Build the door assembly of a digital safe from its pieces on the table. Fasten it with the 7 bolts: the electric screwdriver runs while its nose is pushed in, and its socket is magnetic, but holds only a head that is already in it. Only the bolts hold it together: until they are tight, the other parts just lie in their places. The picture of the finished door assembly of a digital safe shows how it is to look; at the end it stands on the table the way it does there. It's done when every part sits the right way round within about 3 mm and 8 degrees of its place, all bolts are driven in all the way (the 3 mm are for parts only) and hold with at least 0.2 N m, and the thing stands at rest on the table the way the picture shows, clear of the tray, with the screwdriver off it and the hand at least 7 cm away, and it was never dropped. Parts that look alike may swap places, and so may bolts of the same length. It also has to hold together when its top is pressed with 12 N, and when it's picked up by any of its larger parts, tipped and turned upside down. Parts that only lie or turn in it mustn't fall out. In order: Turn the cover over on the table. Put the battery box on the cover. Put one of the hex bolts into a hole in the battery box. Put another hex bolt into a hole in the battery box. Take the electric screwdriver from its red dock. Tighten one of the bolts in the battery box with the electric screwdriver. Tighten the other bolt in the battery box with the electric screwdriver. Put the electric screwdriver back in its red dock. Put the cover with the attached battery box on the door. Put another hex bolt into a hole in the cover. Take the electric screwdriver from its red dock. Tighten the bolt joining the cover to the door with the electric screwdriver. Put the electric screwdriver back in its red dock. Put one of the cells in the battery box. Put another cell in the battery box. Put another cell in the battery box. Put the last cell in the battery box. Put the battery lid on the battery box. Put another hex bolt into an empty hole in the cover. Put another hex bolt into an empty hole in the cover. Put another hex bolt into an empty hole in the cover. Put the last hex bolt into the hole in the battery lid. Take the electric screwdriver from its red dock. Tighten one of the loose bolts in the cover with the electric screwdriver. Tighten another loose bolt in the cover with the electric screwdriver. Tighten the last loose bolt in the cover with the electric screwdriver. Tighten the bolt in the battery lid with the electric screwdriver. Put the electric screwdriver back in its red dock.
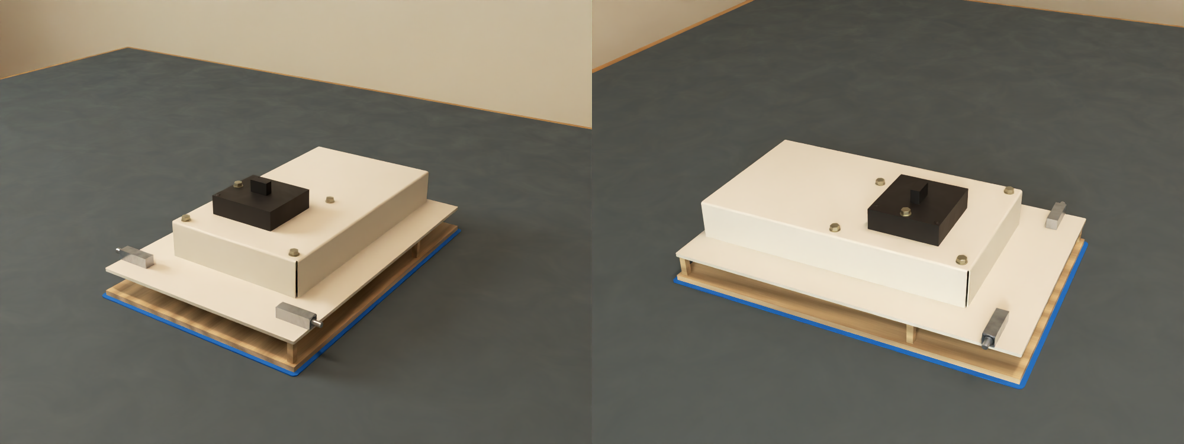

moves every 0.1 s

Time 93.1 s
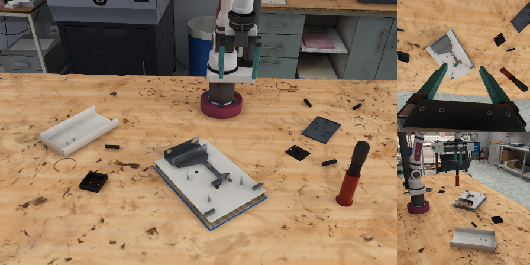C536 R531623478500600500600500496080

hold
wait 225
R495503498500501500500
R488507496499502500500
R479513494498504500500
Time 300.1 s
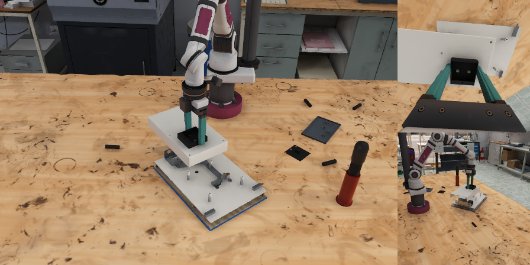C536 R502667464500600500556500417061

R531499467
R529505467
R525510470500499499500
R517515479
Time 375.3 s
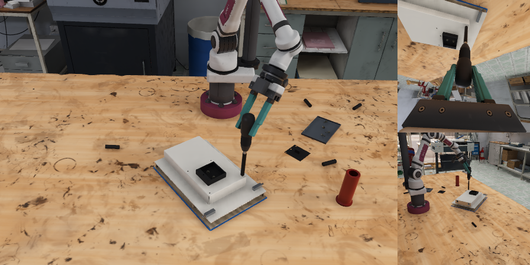C536 R534646446457581461568500426037

hold
R500502500
hold
R501502500
R500503500
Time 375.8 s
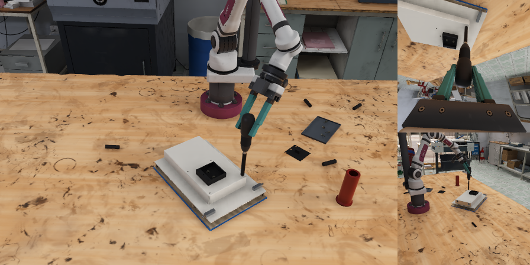C536 R534647446457581461568500426037

hold
R500503500
R500503500
hold
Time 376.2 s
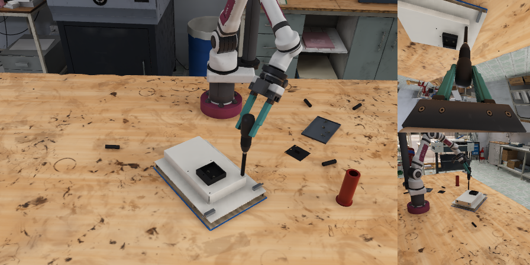C536 R534647446457581461568500426037

R500503500
R500504500
hold
hold
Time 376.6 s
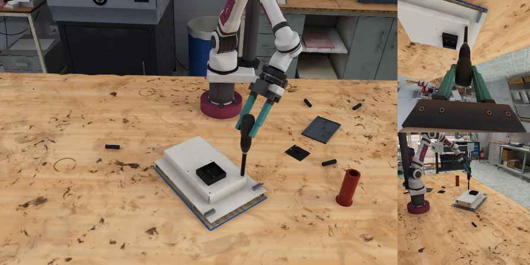C536 R534647446457581461568500426037

R500504500
hold
hold
R500504500
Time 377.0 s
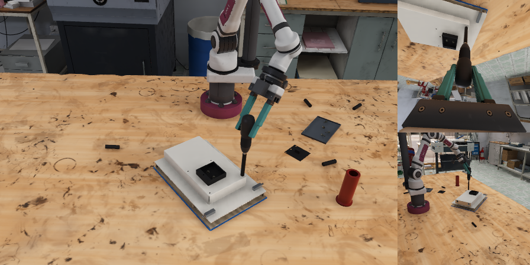C536 R534648446457581461568500426037

hold
hold
R500504500
hold
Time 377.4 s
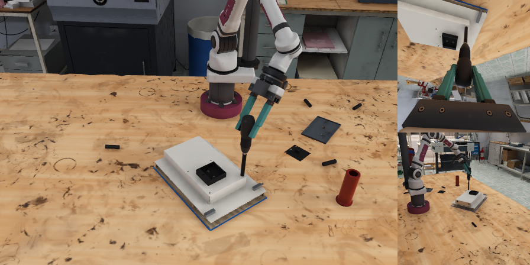C536 R534648446457581461568500426037

R500505500
hold
hold
hold
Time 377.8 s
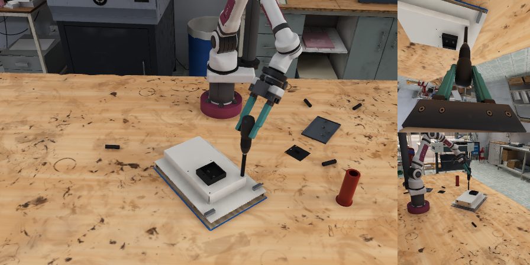C536 R534648446457581461568500426037

hold
R500504500
hold
hold
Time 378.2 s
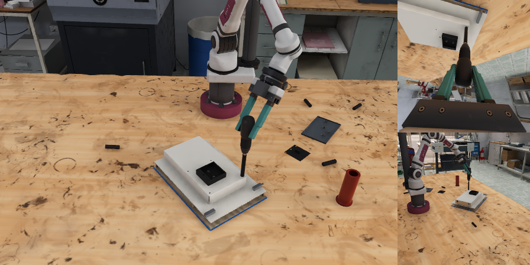C536 R534648446457581461568500426037

hold
hold
hold
hold
